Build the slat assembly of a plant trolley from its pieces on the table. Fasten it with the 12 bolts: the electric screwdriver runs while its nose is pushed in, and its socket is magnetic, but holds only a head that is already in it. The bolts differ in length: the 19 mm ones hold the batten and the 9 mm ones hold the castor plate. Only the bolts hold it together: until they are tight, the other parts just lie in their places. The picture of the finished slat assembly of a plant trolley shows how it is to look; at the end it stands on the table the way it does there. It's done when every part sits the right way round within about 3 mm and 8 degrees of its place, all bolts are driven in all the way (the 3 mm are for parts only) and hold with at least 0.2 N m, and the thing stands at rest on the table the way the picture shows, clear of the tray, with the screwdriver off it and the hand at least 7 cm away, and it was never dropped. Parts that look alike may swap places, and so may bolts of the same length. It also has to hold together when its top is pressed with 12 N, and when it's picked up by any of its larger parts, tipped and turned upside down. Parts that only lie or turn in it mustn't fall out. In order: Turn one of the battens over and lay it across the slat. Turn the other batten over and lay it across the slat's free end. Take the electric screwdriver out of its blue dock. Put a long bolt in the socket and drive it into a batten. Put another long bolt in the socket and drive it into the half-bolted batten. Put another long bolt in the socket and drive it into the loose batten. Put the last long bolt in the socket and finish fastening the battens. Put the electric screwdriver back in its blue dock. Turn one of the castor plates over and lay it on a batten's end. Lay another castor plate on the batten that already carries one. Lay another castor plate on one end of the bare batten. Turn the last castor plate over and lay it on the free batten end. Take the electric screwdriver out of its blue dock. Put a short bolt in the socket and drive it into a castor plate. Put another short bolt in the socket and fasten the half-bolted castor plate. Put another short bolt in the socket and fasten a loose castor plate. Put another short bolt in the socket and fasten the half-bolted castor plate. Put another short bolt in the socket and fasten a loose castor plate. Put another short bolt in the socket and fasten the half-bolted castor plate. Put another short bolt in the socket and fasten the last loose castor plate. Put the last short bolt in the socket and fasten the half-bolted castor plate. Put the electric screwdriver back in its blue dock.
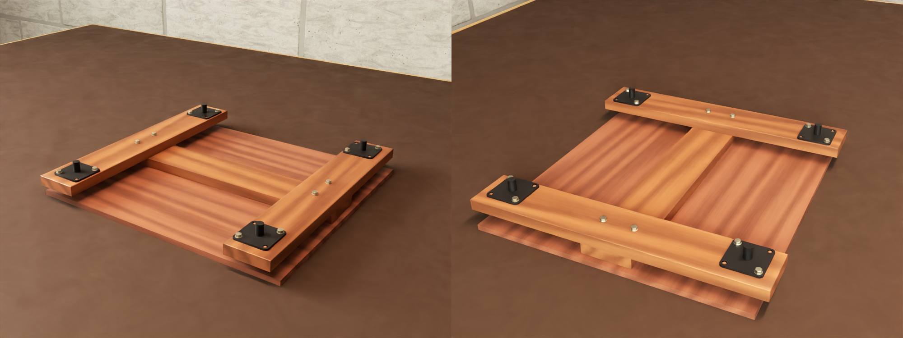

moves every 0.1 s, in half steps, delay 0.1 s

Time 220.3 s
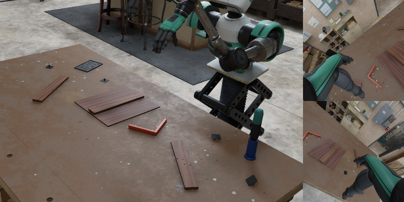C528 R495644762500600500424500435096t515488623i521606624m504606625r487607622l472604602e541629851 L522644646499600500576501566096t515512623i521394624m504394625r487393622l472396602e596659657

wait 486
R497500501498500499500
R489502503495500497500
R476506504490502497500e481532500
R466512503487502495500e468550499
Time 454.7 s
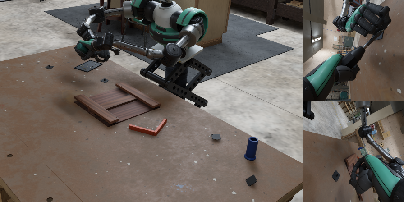C528 R445715763508584447590471467000t518541606i520553607m507544564r490542557l479541552e425681876 L417700736437577489542522412000t536435602i520466573m505467572r492472570l480472568e534687733

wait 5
Lr498487478
Lt498491494
hold
R501500503
hold
hold
hold
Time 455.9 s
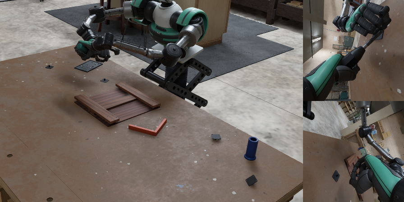C528 R445715763508584447590471467000t518541606i520553607m507544564r490542557l479541552e425681877 L417700736437577489542522412000t537435602i520466573m505467572r491472570l480472568e534687733

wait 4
Lt497491494
hold
hold
R501496498
R500496496
R499496497499498497500
R498496499496496495500
R500498500499502502500
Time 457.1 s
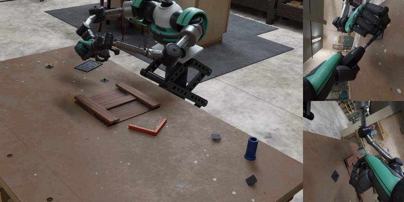C528 R444714762509584447590470467000t519540606i520553607m507544564r490542557l479541552e425681876 L417700736437577489542522412000t537435602i520466573m505467572r491472570l480472568e534687733

R500498500505508510500
R500496500505506508500
R502496501499498497500 Lt496491495
Re501502498
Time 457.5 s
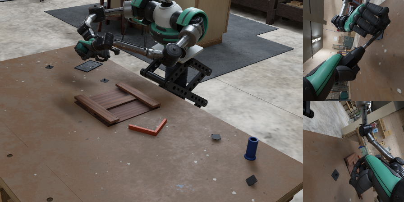C528 R444714762505585448590473464000t519541606i520553607m507544564r490542557l479541552e425680876 L417700736437577489542522412000t537435602i520466573m505467572r491472570l480472568e534687733

R501500503
R502502504 Lr498487477
R504504505i500496498
R504504505
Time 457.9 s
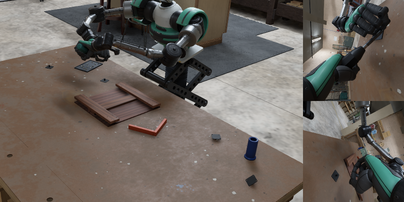C528 R444714763507584447589471466000t518541606i519553607m507544564r490542557l479541552e425680876 L417701736437577489542522412000t537435602i520466573m505467572r491472570l480472568e534687733

R504504505
R506504506
R505502508
Lt497491494
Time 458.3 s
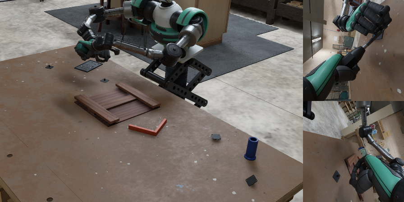C528 R445715763507584447589471466000t518540606i519553607m507544564r490542557l479541552e425681877 L417701736437577489542522412000t537435602i520466573m505467572r491472570l480472568e534687733

Li501492481
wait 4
Rt500502499
hold
hold
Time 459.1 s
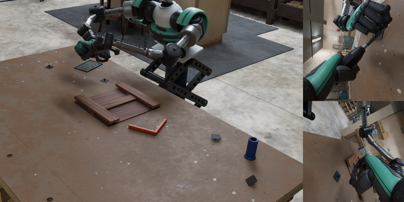C528 R445715764508585447589471466000t518540606i519553607m507544564r490542557l479541552e425681878 L417700736437577489543522412000t537435602i519466573m505467572r491472570l480472568e534687733

hold
hold
hold
hold
Lm500492482
hold
Lr498487478
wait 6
Lt498491495i502492480
hold
hold
hold
hold
hold
Lm499492482
hold
hold
hold
hold
hold
Lt497490494
hold
hold
Lt496490493
hold
hold
hold
hold
Li501492480
hold
hold
Ri501496497
hold
hold
hold
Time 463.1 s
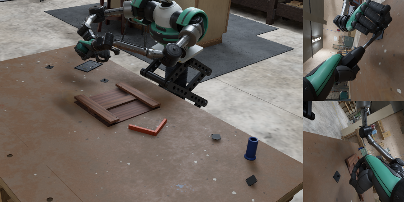C528 R445715764508584447589471466000t518540606i519553607m507544564r490542557l479541552e425681878 L417700736437577489543522412000t537435602i519466573m505467572r491472570l480472568e534687733

hold
hold
Lt497491495
hold
hold
hold
Ll498489477
hold
Lt497491494
hold
hold
hold
hold
hold
hold
hold
hold
Li502492481
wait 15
Li502492480l498489478
hold
hold
hold
hold
hold
Lr499487477
hold
hold
hold
hold
hold
Lr498487477
Li501492480
hold
hold
hold
hold
hold
hold
hold
hold
hold
Lt498491494
hold
hold
hold
R504504505t500501500i501498499 L502492497499500497500
R510512515t500501500i500499500 L502480485497498498500
R512512523501506498500t500499500i500501500 L516470473492490498500
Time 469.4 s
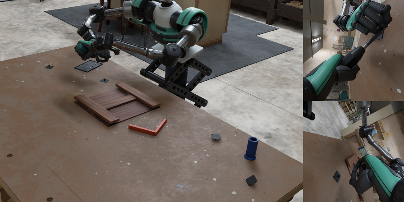C528 R445716764508584447589471466000t518540606i519553607m507544564r490542557l479541552e425681878 L417700736437577488543522412000t537435602i519466573m505467572r491472570l480472568e534687733

R505500526503520495500t500496500i499505500m500499504r500499502l500499502 L549470464482478499500t497491495
R499488525508536491500i499505500m500500506r500499504l500499504e499474548 L580476460473468498500r498487478
R495478525511546490500m500499507l500499503 L594480463468464499500
R490474524512552488500m500500503r500497504 L597482467468462499500
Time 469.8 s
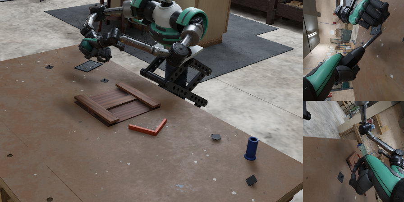C528 R446717769503586449583469453000t518538606i519556607m507543567r490542559l479540554e425679886 L426695728440575470555511417000t537435602i519466573m505467572r491472570l480472568e545684727

R487476525513554487500t499499501m499500502r500498504l500500502 L595484466468462499500
R487476525513554487500m499500502 L594482461468460499500i502492481
R487478525513552487500 L591480457467460497500
R489480526513552487500m500500502r500501502l500499503 L590478456467460497500
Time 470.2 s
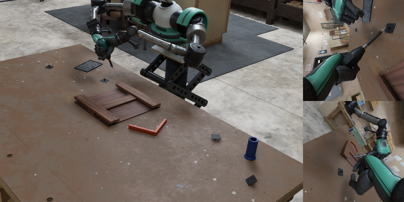C528 R443712774493590458556468423000t517536607i518558607m506543571r490539564l479540557e426671895 L446692719452563438576493435000t537435602i519466573m505467572r491472570l480472568e566681722

R489482526513554487500m500501502 L587480459466460498500t496491494
R488482528512556488500e508476519 L586482461466460498500
R488486528512554488500 L588484462467458497500
R487488525510554487500 L590484463469458498500
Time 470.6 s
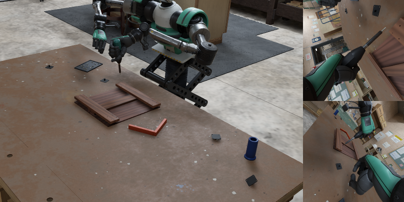C528 R441709779488594468525472407000t517536607i518558607m506543573r490540566l479539560e428665901 L463688711470547417589482458000t537435602i520465573m505467572r491472570l480472568e578678722

R486496524511554486500 L590484463468458499500
R485500526509554485500 L584482462468460499500
R488506528503554483500 L574490463472464497500
R487512529499554483500 L557504471480472498500
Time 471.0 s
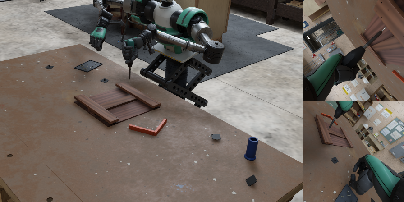C528 R437708786488598481480479404000t517536607i518558607m506544574r490540566l479539560e428664902 L485683701500522402597476494000t537435602i520465573m505467572r491472570l480472568e587677724

R485520533496554484500e502502508 L533522485
R485524533496554484500 L513528494498494499500e506502501
R483530529497554482500 L501518498501498498500
R483530529497554482500 L501498498t497491495
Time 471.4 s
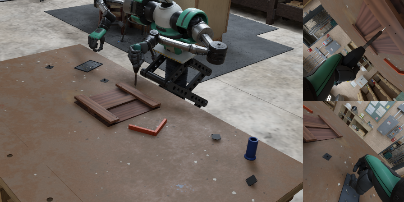C528 R434712793493598483443482420000t517536607i518558607m506544574r490540566l479539560e428665904 L493687698512513401596475508000t537435602i520465573m505467572r491472570l480472568e591678725

R483538532499554483500
R484536530498552485500
R485538528496552484500
R487538529496554484500
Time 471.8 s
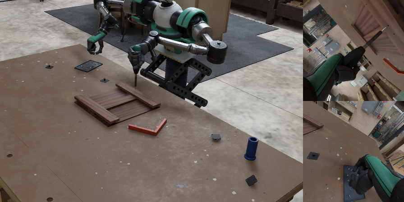C528 R431718798499598482417489445000t517536607i518558607m506544574r490540566l479539560e428667903 L494687697512512401596475509000t537435602i520465573m505467572r491472570l480472568e591677725

R485536528497554482500
R485534526498548485500 L499496502502500501500t497491494
R488534521499536490500
R495534513500522493500
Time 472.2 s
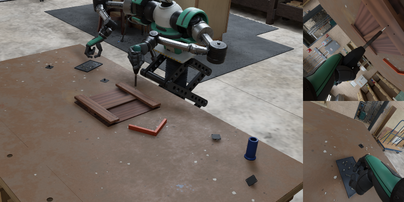C528 R427727804504597478401501484000t517536607i518558607m506544574r490540566l479539560e428671901 L493687697512512401596475509000t537435602i520465573m505467572r491472570l480472568e591677725

R499534506500510496500 L502498501
R501530503
R502516501 Li501492480
R502504501
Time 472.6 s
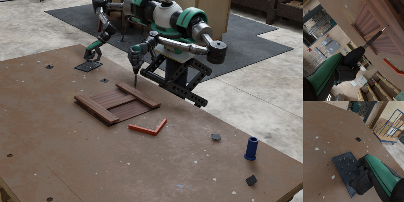C528 R427734806505597477400504494000t517536607i518558607m506544574r490540566l479539560e428673900 L493687697512512402596475509000t537435602i520465573m505467572r491472570l480472568e591677725

Lm500492482
hold
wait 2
Li502492480
hold
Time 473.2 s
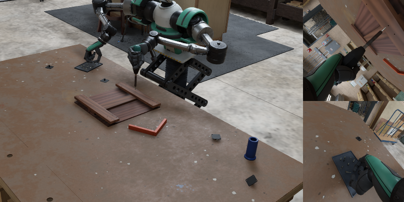C528 R427735806505597478400504494000t517536607i518558607m506544574r490540566l479539560e428674900 L493688697512512401596475509000t537435602i520466573m506467572r491472570l480472568e591677725

hold
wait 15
L503504499
L503512499
L503512499
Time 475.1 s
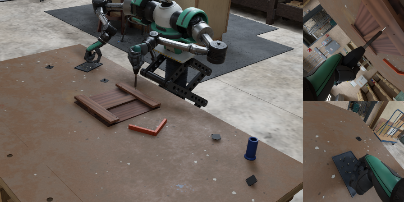C528 R427735806505597477400504494000t517536607i518558607m506544574r490540566l479539560e428674900 L494688697512512402596475509000t537435602i520466573m506467572r491472570l480472568e591677725

L502506501
L502502501
hold
Lr499487478
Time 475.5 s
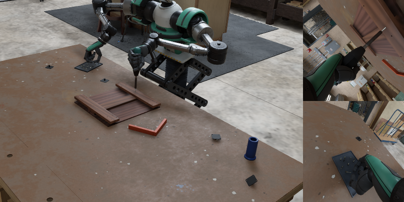C528 R427735806505597478400504494000t517536607i518558607m506544574r490540566l479539560e428674900 L494690697512512401596475509000t537435602i520466573m506467572r491472570l480472568e591678725

hold
hold
hold
hold
hold
Lr498487478
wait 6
Lm499491482
hold
hold
hold
hold
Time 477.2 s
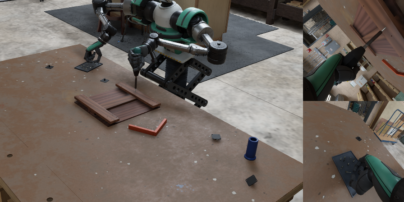C528 R427735806505597478400504494000t517536607i518558607m506544574r490540566l479539560e428674900 L494690697512512401596475509000t537435602i520466573m505467572r491472570l480472568e591678725

hold
L499496502
hold
hold
Ll499489478
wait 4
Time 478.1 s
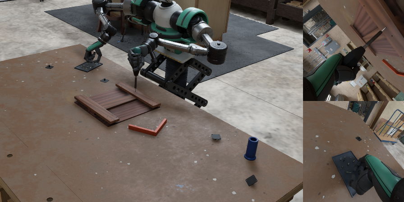C528 R427735806505597478400504494000t517536607i518558607m506544574r490540566l479539560e428674900 L494690697512512401596475509000t537435602i520466573m505467572r491472570l480472568e591678725

hold
hold
Ll498489478
L500500500i501492481m500491482
L500504500
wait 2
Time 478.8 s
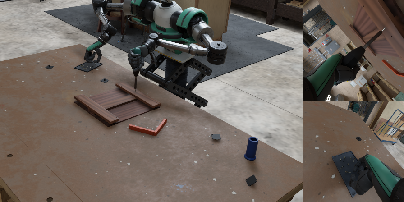C528 R427735806505597478400504494000t517536607i518558607m506544574r490540566l479539560e428674900 L493691697512512402596475509000t537435602i519465573m505467572r491472570l479472568e591678725

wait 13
Li502492480
hold
hold
hold
hold
hold
hold
hold
hold
hold
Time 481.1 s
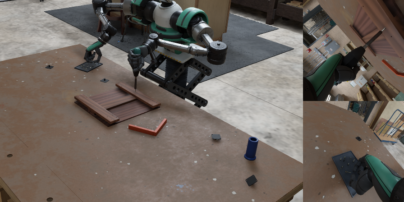C528 R427735806505597478400504494000t517536607i518558607m506544574r490540566l479539560e428674900 L493691697512512402596475509000t537435602i520466573m506467572r491472570l479472568e591678725

hold
L502502501
L502506501
L501508503
L499506502
L500506500
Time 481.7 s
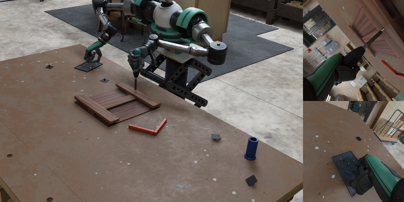C528 R427735806505597478400504494000t517536607i518558607m506544574r490540566l479539560e428674900 L494692697512512402596475509000t537435602i520466573m506467572r491472570l479472568e591679725

L500508500
hold
hold
hold
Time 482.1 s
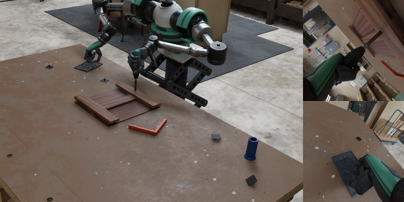C528 R427735806505597477400504494000t517536607i518558607m506544574r490540566l479539560e428674900 L494693697512512402596475509000t537435602i520466573m506467572r491472570l479472568e591679725

hold
L501502503
L501504503e501520503
Re499494497 L499506502l499489478
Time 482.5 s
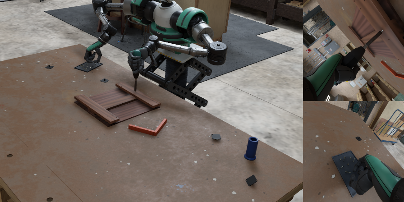C528 R427735806505597477400504494000t517536607i518558607m506544574r490540566l479539560e428674900 L494694697512513402596475509000t537435602i520466573m506467572r491472570l479472568e591679725

L500508500
hold
hold
hold
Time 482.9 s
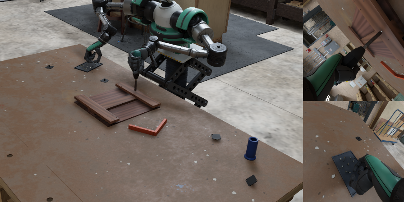C528 R427735806505597477400504494000t517536607i518558607m506544574r490540566l479539560e427673900 L494694697512513402596475509000t537435602i520466573m505467572r491472569l480472568e591681726

L499506502
hold
Ll498489478
L499506502
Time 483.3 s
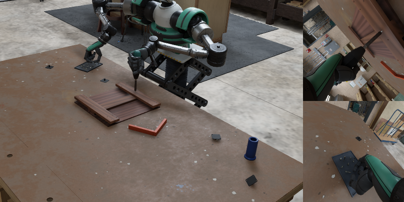C528 R427735806505597477400504494000t517536607i518558607m506544574r490540566l479539560e427673900 L494694697512513402596475509000t537435602i520466573m505467572r491472569l479472568e591681726

hold
hold
L501508503
hold
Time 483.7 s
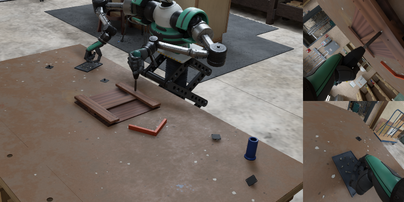C528 R427735806505597477400504494000t517536607i518558607m506544574r490540566l479539560e427673900 L494694697512513402596475509000t537435602i520466573m505467572r491472569l479473568e591681726

L499506502
L499506502i502492481
Lr499487478
L499508502l499489478
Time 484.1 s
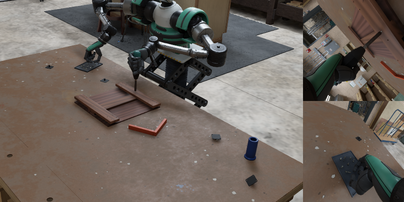C528 R427735806505597477400504494000t517536607i518558607m506544574r490540566l479539560e427673900 L494695697512513402596475509000t537435602i520466573m505467572r491472569l479473568e591681726

hold
hold
hold
hold
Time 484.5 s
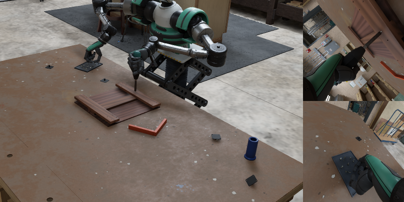C528 R427735806505597477400504494000t517536607i518558607m506544574r490540566l479539560e427673900 L494695697512513402596475509000t537435602i520465573m505467572r491472570l479472568e591681726

L501508503
hold
hold
hold
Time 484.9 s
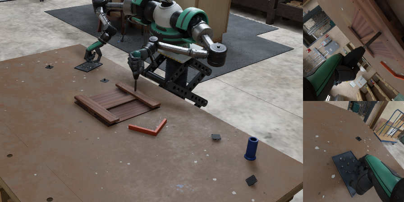C528 R427735806505597477400504494000t517536607i518558607m506544574r490540566l479539560e427673900 L494695697512513402596475509000t537435602i520465573m505467572r491472570l479472568e592681726

R499500497
R499506486500498500500 L499508502
R500512477500496500500
R500514477500496500500
